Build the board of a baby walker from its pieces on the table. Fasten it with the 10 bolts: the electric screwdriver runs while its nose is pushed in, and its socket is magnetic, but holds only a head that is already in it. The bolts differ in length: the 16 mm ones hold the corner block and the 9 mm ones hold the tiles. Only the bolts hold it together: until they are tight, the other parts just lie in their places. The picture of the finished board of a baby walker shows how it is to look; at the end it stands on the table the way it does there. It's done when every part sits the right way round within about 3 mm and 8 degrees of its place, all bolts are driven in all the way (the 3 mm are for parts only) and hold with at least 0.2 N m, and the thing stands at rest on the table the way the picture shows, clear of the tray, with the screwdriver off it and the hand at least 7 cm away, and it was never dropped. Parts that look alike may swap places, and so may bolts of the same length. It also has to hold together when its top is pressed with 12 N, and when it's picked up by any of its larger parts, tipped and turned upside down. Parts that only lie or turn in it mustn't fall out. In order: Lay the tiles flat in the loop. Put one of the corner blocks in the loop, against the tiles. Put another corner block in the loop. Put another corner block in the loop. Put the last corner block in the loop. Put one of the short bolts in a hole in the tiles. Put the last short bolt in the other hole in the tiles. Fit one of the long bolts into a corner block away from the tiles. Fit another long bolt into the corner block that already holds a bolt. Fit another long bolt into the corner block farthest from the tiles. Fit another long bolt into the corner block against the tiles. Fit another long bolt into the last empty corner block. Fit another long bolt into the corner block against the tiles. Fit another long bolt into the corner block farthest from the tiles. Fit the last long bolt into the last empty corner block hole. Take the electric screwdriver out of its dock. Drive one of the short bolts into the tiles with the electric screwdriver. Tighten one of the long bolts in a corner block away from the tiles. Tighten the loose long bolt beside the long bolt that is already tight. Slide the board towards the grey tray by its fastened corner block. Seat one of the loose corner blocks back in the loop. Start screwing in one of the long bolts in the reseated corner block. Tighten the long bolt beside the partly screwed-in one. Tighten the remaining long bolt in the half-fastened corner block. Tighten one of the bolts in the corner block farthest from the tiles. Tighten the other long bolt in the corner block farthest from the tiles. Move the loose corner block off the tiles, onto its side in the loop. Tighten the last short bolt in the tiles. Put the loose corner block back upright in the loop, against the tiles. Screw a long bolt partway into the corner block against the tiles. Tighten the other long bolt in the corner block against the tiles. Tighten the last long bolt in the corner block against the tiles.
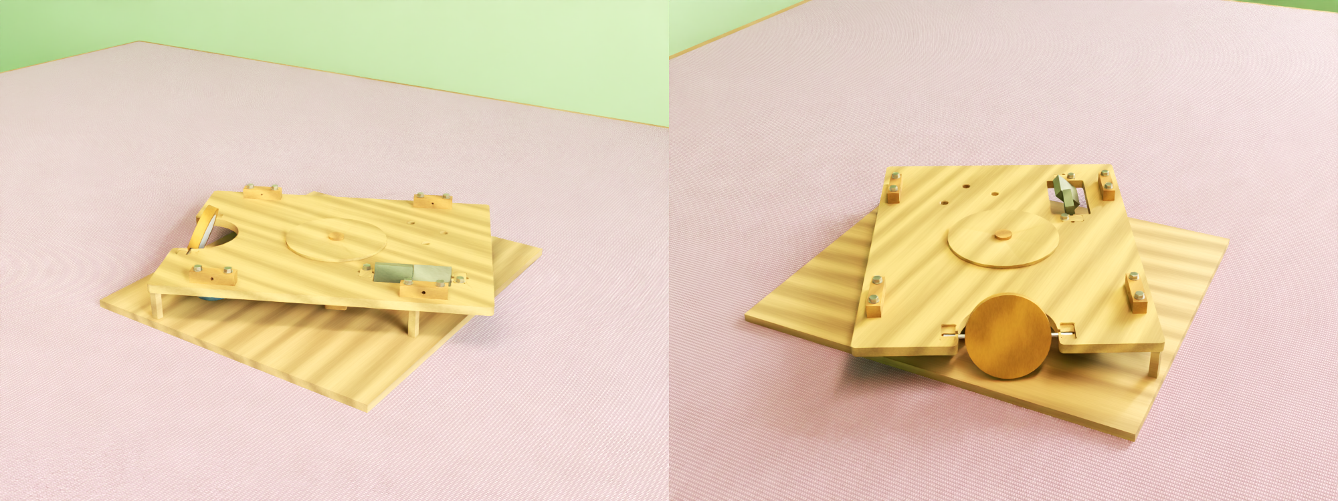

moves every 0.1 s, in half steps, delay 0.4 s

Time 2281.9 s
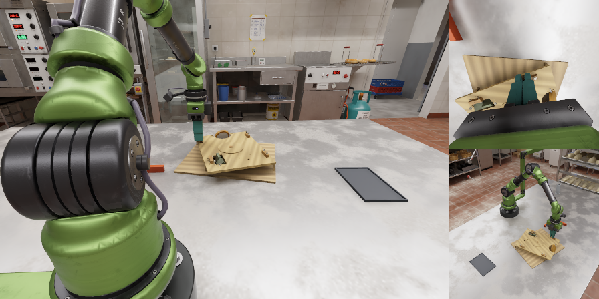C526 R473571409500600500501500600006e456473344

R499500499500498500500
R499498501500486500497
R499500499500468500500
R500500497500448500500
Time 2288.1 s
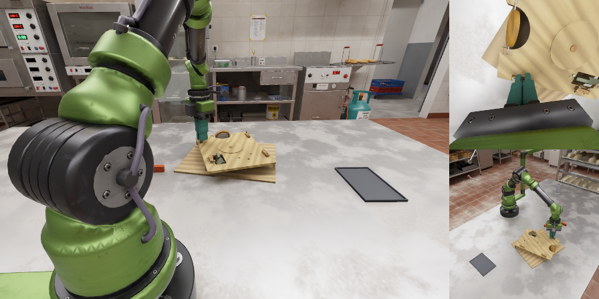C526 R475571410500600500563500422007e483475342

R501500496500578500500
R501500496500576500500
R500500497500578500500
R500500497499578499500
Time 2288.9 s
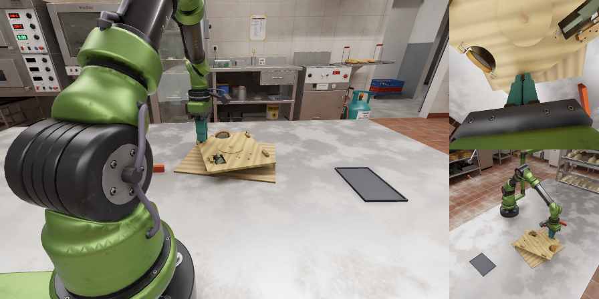C526 R476571409500600501469500405007e477472342

R497500497500576500500
R497500497500578500500
R497500497500578500500
R496500499500578500500
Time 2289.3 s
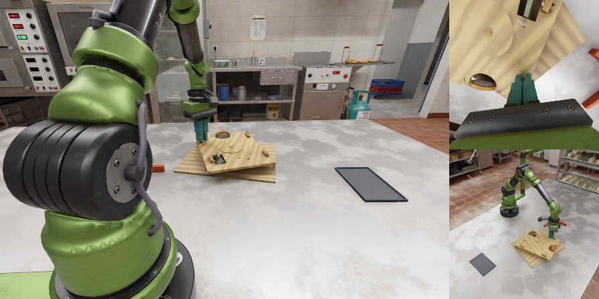C526 R475571408500600500422500437007e474472342

R497500500500578500500
R497500500500578500500
R497500500500578500500
R496500502500578500500
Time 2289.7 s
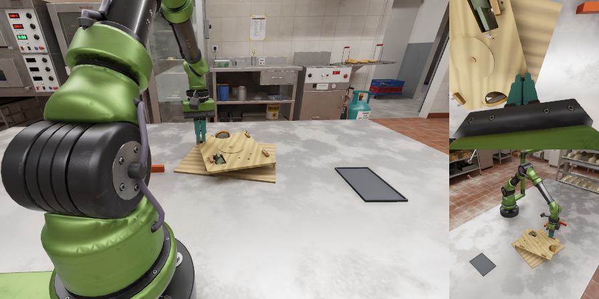C526 R474571408500600501401500489007e470471342

R497500503500578500500
R497500503500576500500
R497500503500576500500
R497500503500578500500
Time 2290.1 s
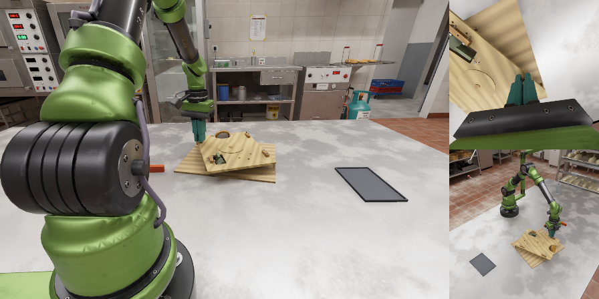C526 R474571408500600501411500545007e465471342

R499500504500578500500
R500500503500578500500
R500500503500568500500
R500500503500554500500
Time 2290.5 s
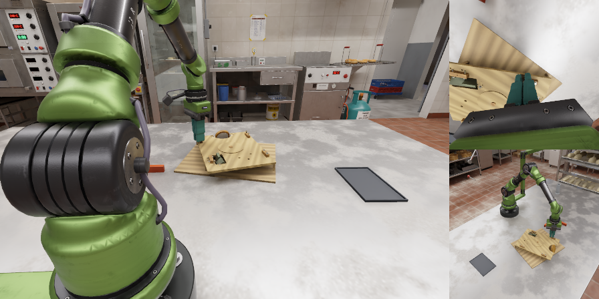C526 R473571408500600500449500586007e461472343

R501500501501534499505
R501500501501514499500
hold
R501500501500500500500
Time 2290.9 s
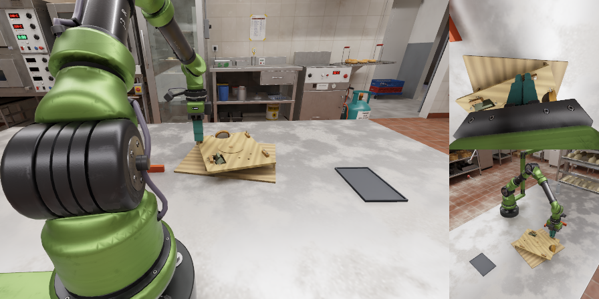C526 R473571409500600500502500600007e456473344

hold
hold
R499500499500490500500
R499500499500476500500
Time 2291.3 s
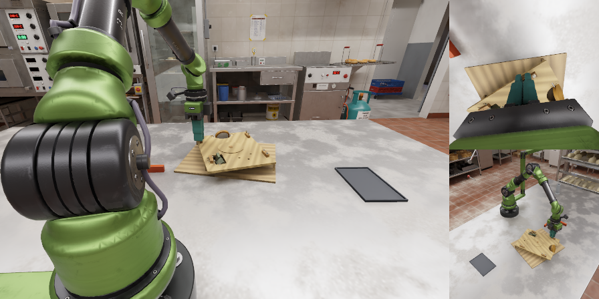C526 R473571409500600500517500598007e455474344

R501500499500456500500
R500502497500438500500
R501502496500426500500
R501500496499424499500
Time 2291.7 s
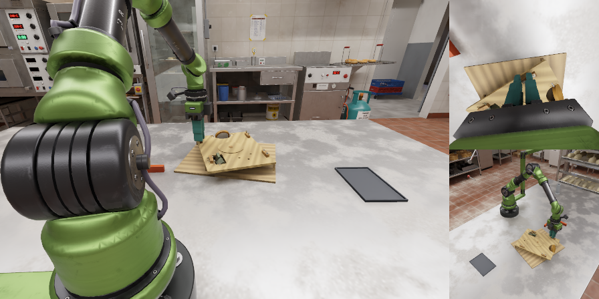C526 R473571409500600500515500599012e455474344

R501500496499424499500
R500498497500422500500
R503498497500422500500
R503498497500422500500
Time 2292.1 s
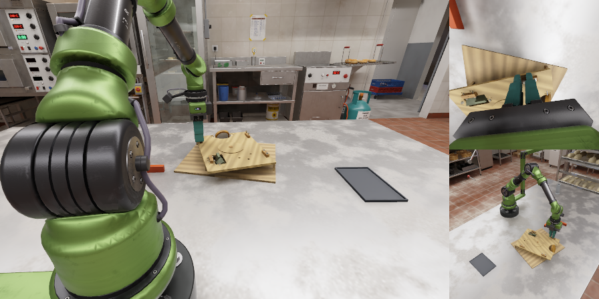C526 R473571409500600500481500598012e459473344

R503500497500422500500
R503500497500422500500
R504500498500424500500
R503500500499424499500
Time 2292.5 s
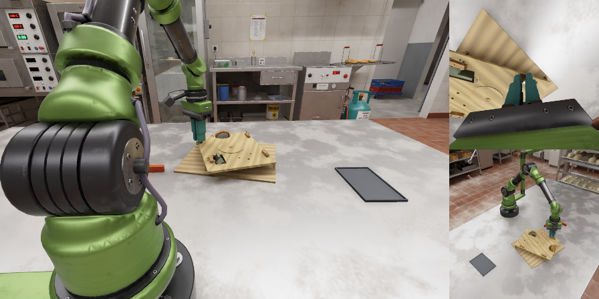C526 R473571408501600500426500567012e463472343

R503500500499422499500
R504500501500422500500
R506498503500422500500
R503498503500422500500
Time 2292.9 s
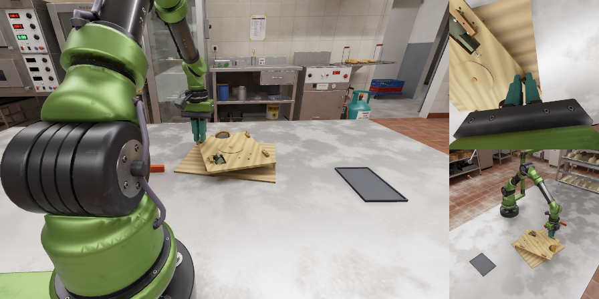C526 R474571407500600501401500516012e467471342

R503500503500424500500
R503500503500424500500
R503500503499422499500
R503500503499422499500
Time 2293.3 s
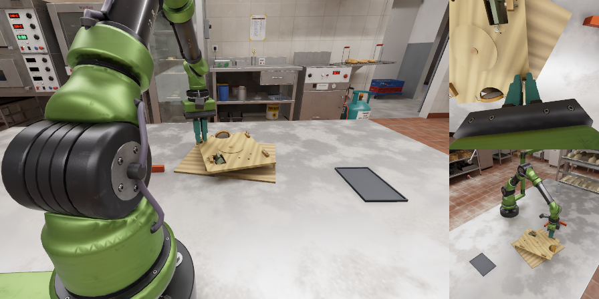C526 R475570408500600501409501459012e472471342

R502500504500422500500
R502500504500422500500
R502500504500422500500
R500500503500424500500
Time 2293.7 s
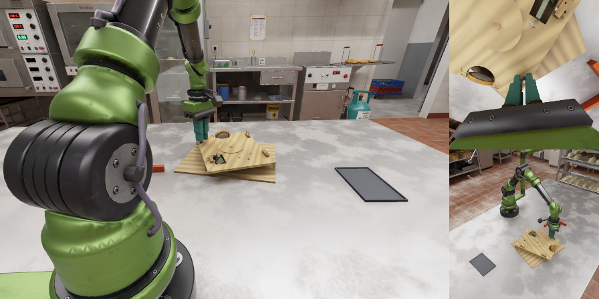C526 R475570408500600500445500416012e476472342

R500500503500424500500
R499500504500422500500
R497500503500430500500
R499500501500446500500
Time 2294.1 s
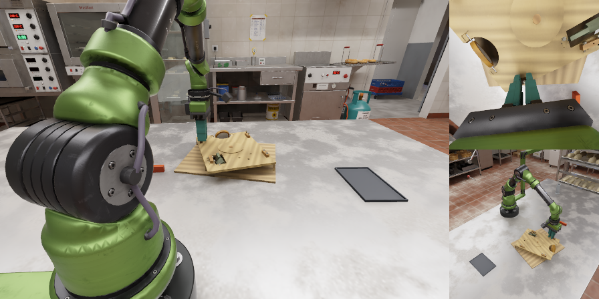C526 R476570409500600500500500400012e480473342

R499500501500466500500
R500500500500486500500
hold
hold
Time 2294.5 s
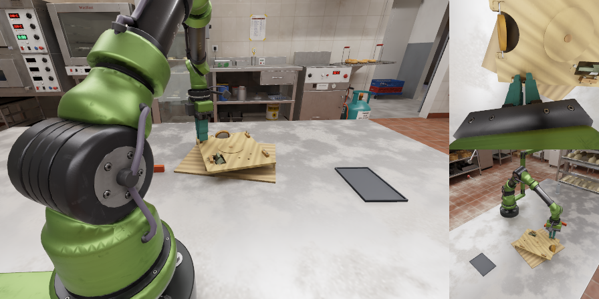C526 R475570410500600500552500414012e483475342

hold
hold
hold
hold
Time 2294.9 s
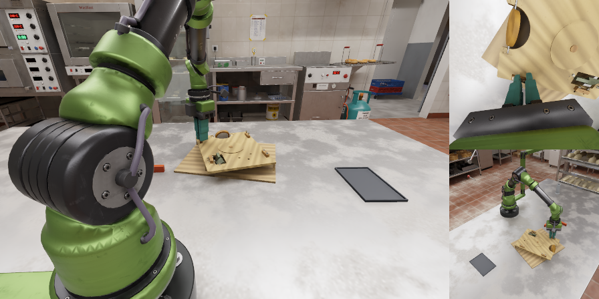C526 R475570410500600500564500423012e484475342

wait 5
R500500500500500500497
R500500500500500500508
hold
hold
R500500500500500500497
hold
hold
R500500500500500500508
R500500500500500500497
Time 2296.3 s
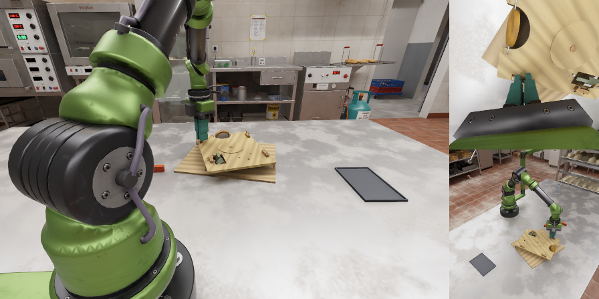C526 R475570410500600500564500423010e484475342

R500500500500510500500
R501500499500524500500
R501500499500546500508
R501500496500564500508
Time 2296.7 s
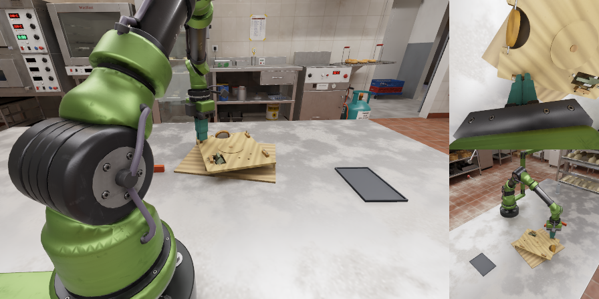C526 R475570410500600500564500423005e484475342

R501500496500574500508
R501500496500576500500
R500500497500578500500
R500500497500578500500
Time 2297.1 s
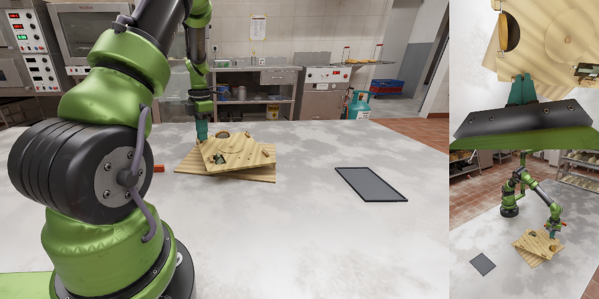C526 R475570410500600500544500410005e483474342

R498500496500578500500
R498502496500578500500
R498502496499576501500
R497502494499576501500
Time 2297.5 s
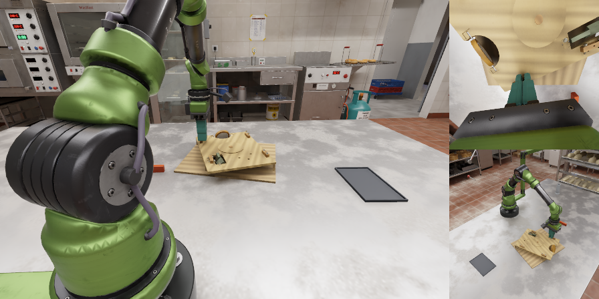C526 R476570409500600501488501401005e479473342

R497502494500578500500
R497502494500578500500
R497502494497578500500
R497502497497578500500
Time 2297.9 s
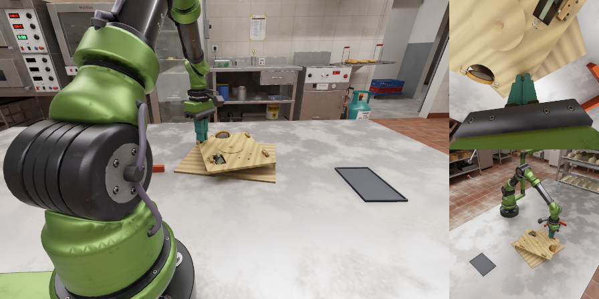C526 R475570408500600500437500423005e475472342

R497502497500578500500
R497500497500578500500
R496500499500578500500
R496500499499576501500
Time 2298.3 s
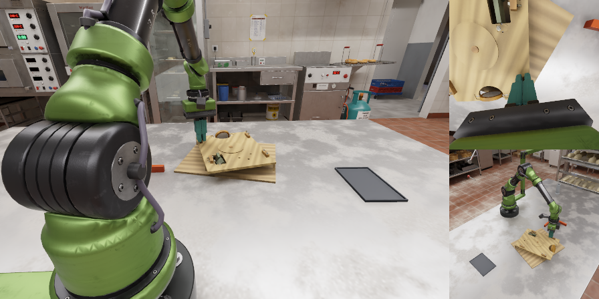C526 R475570408500600500405500470005e471471342

R496500502500576500500
R496500502500578500500
R497500503500578500500
R497500503500578500500
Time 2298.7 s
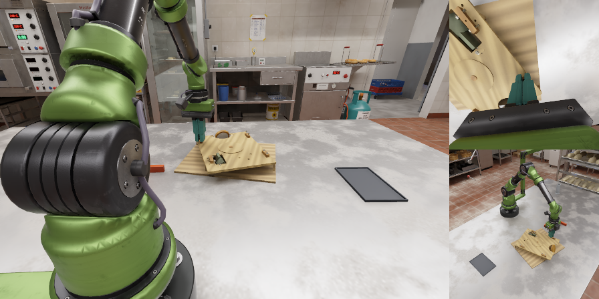C526 R474570407500600501402500519005e466471342

R497500503500578500500
R499500504500578500500
R499500504500576500500
R500502506501576501500
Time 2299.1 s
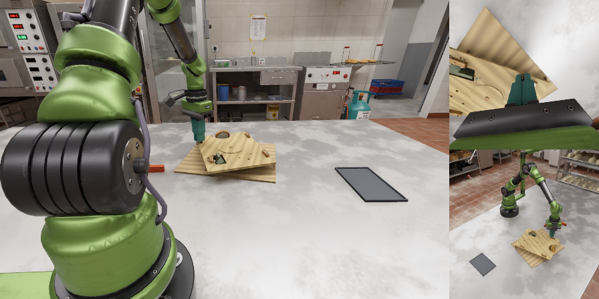C526 R473570408501600500433500574005e462471343

R500502506503568500500
R502500504501552499514
R500500503500532500506
R501500501
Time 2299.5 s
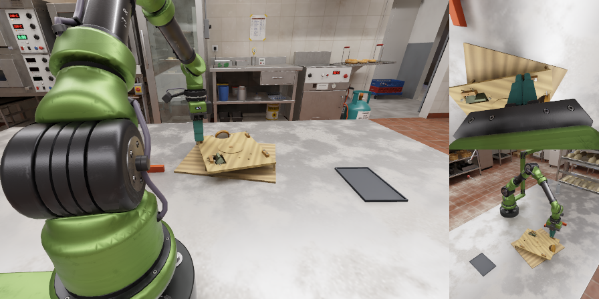C526 R473570409500600500484500599005e457473344

hold
hold
hold
hold
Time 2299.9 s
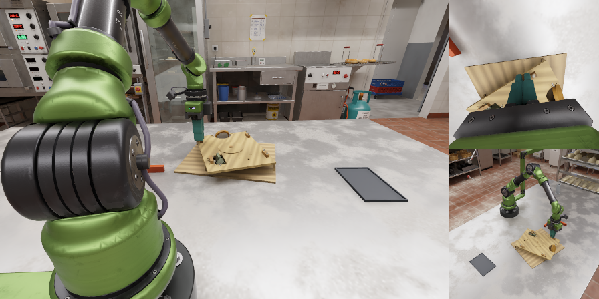C526 R473570409500600500517500598005e454474344

R500500500500490500500
R499500499500476500500
R500500497500456500500
R500502497500436500500
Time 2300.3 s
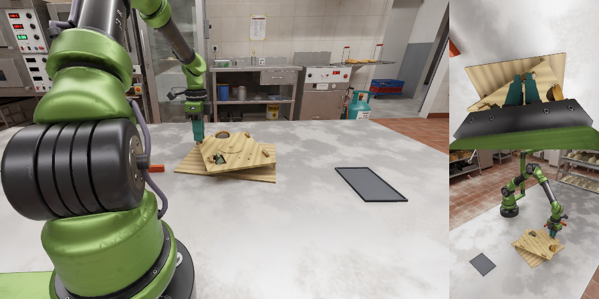C526 R473570409500600500517500599011e455474344

R500502497500424500500
R500500497500422500500
R501498496500422500500
R501498496500422500500
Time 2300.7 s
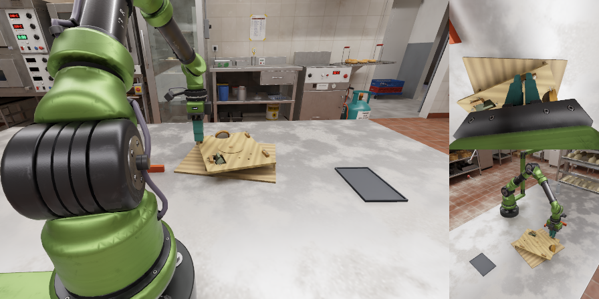C526 R473570409500600500494500600011e456473344

R501500496500422500500
R503500497499424499500
R506500497499424499500
R506500500500422500500
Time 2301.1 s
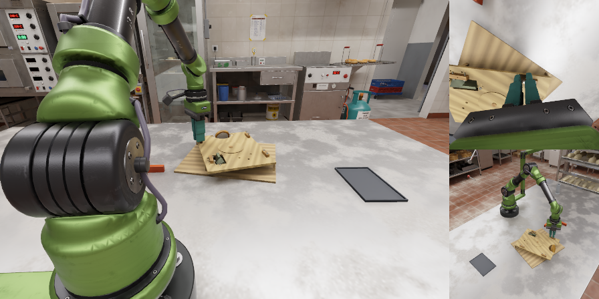C526 R473571408500600500440500580011e460472343

R506500500500422500500
R504500498500424500500
R503500500500424500500
R503500500500422500500
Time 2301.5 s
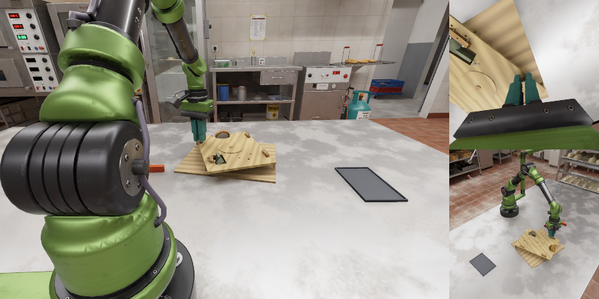C526 R474571407500600500406500535011e465471342

R504500501500422500500
R504500501500422500500
R503498503500422500500
R503500503499422499500
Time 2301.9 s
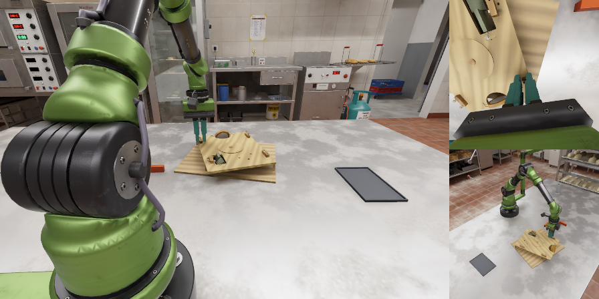C526 R475571408500600500402500479011e469471342

R503500503499424499500
R502500504500424500500
R502500504500422500500
R502500504500422500500
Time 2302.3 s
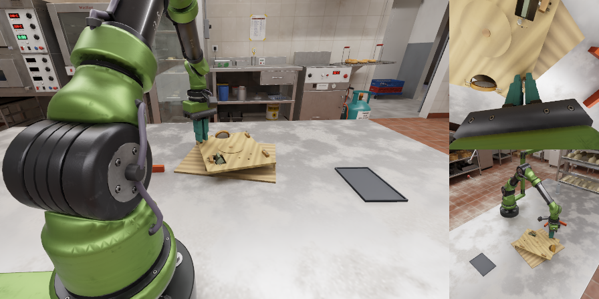C526 R475570408500600500430500429011e473471342

R500500503500422500500
R499500504500422500500
R499500504500424500500
R497500503500424500500
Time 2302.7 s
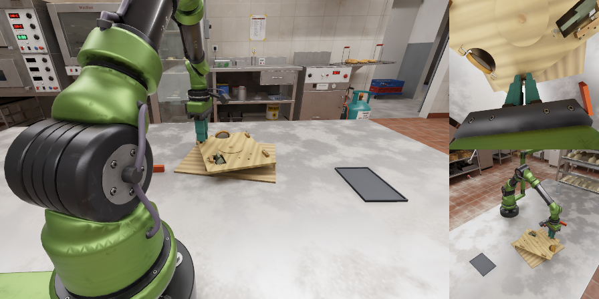C526 R476570409500600500480500402011e477473342

R497500503500432500500
R497500503500448500500
R499500501500468500500
R500500500500486500500
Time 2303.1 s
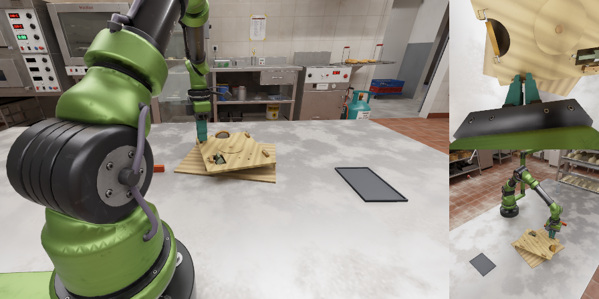C526 R475570409500600500535500407011e481474342

hold
hold
hold
hold
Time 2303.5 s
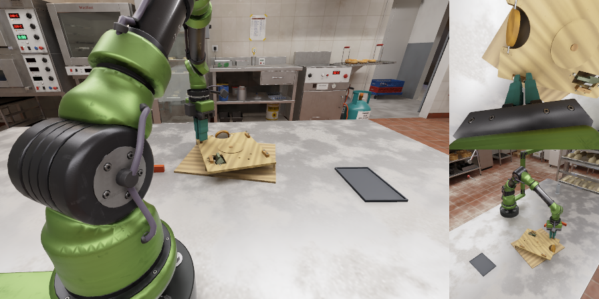C526 R475570410500600500564500423011e483475342

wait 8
R500500500500500500497
hold
hold
R500500500500500500508
R500500500500500500497
hold
hold
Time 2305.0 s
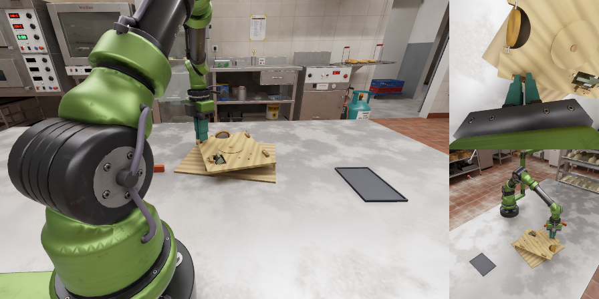C526 R475570410500600500564500423011e483475342

hold
hold
R500502500500512500500
R501502501500530500500
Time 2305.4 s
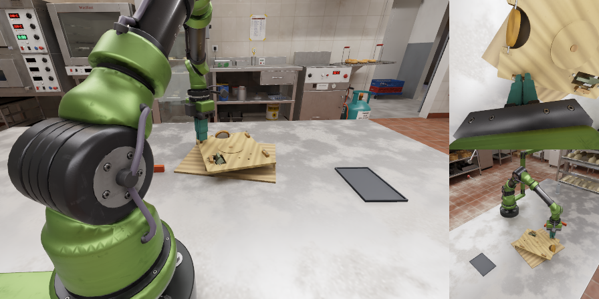C526 R475570410500600500564500423006e483475342

R501502499500550500508
R503502497500566500500
R503502497500576500500
R501502496501578499500
